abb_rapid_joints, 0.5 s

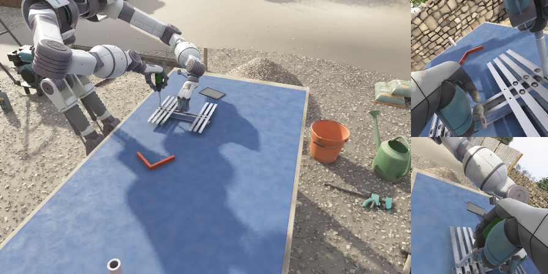R joints 111 52 -117 134 28 -35 58, 514 -16 164, 11 16 -98, 56 81 19, 20, tips 21 37 153, 33 76 155, 8 79 154. L joints 75 33 -72 90 92 -52 -49, 667 -33 43, 0 -14 -99, 0 99 -14, 0, tips 24 -44 133, 27 -72 135, 9 -54 92. Torso joints 490. Base. Camera 1231 -1426 968, -24 77 -59, 95 31 2
T_ROB_R: MoveAbsJ [110.8,51.5,-116.8,133.9,27.8,-34.8,58.2], vmax, fine, tool0;
T_ROB_R: g_MoveTo 19.7;
T_ROB_R: Set_thumb [20.8,37.4,153.1];
T_ROB_R: Set_index [33.3,75.8,154.6];
T_ROB_R: Set_middle [8.1,79.1,153.9];
T_ROB_L: MoveAbsJ [74.7,33.1,-71.8,89.8,92.3,-52.5,-49.1], vmax, fine, tool0;
T_ROB_L: g_MoveTo 0.0;
T_ROB_L: Set_thumb [24.1,-44.4,133.0];
T_ROB_L: Set_index [27.0,-71.8,135.2];
T_ROB_L: Set_middle [8.8,-54.5,92.5];
Set_torso [489.9];
Set_base [0.0,0.0,0.0];

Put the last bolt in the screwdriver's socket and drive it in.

T_ROB_R: MoveAbsJ [110.4,51.5,-116.7,133.8,27.4,-34.9,58.3], vmax, fine, tool0;
T_ROB_R: g_MoveTo 4.9;
T_ROB_R: Set_thumb [22.7,63.4,144.1];
T_ROB_R: Set_index [31.5,65.6,151.4];
T_ROB_R: Set_middle [7.8,62.9,146.8];
T_ROB_L: g_MoveTo 0.4;
T_ROB_L: Set_thumb [24.0,-44.6,133.2];
T_ROB_L: Set_index [27.1,-71.5,134.9];
T_ROB_L: Set_middle [8.8,-54.5,92.6];
